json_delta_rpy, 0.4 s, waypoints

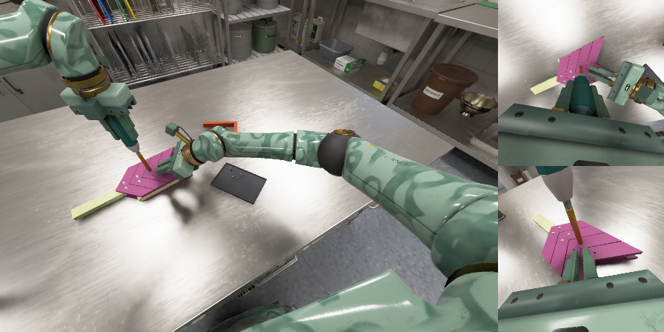R 596 116 44, 29 81 -51, 94 -34 0, 9. L 610 153 179, 0 0 -100, -34 -94 0, 30. Base. Head -18 52. Camera 183 -24 499, 59 -19 -79, -32 -95 0

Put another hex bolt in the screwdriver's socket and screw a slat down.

{"right": {"position": {"x": -1.6, "y": -6.0, "z": 1.0}, "rotation": {"roll": -0.7, "pitch": 0.5, "yaw": 0.0}, "grip": 0.09}, "left": {"position": {"x": 0.0, "y": 1.3, "z": 25.0}, "rotation": {"roll": -1.7, "pitch": 0.7, "yaw": 0.0}, "grip": 0.00}, "base": {"forward": 0.0, "left": 0.1, "turn_left": 0.0}, "head": {"pan": 0.1, "tilt": 0.0}}
